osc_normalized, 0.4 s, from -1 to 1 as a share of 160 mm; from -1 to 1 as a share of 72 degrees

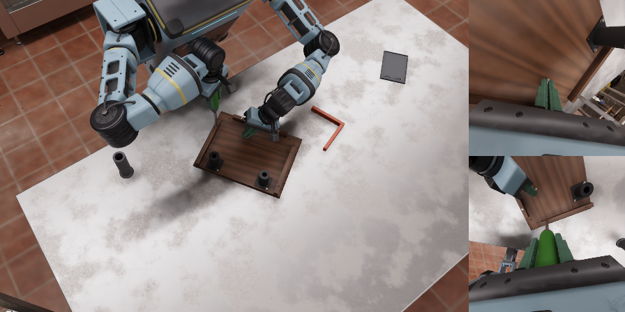R 338 -123 947, 1 4 -100, 40 -92 -3, 33. L 423 -54 790, -27 -42 -87, -51 -70 50, 1. Base. Camera 986 -524 1961, -39 29 -88, 59 81 1

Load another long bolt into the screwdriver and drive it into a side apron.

[-0.003, 0.005, 0.000, -0.002, -0.002, -0.001, 1.00, 0.000, 0.000, 0.000, 0.000, 0.000, 0.000, 1.00, 0.000, 0.000, 0.000]
